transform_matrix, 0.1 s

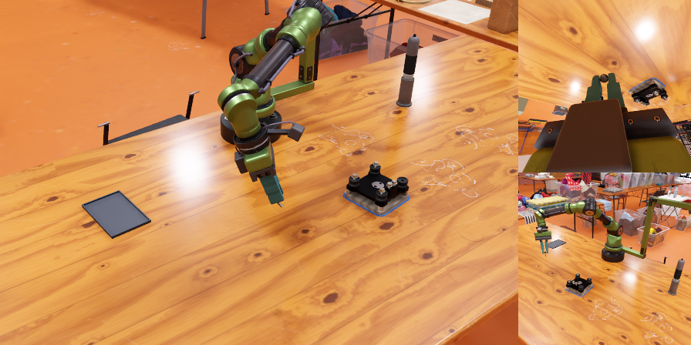R 412 -232 119, 19 29 -94, -83 55 1, 14. Camera 1199 -852 815, -68 50 -54, 59 81 1
matrix: -0.520 -0.834 0.185 0.412 -0.781 0.552 0.292 -0.232 -0.346 0.007 -0.938 0.119; gripper: 0.014

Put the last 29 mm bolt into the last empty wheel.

matrix: -0.425 -0.898 0.111 0.427 -0.861 0.439 0.256 -0.195 -0.279 0.013 -0.960 0.123; gripper: 0.000
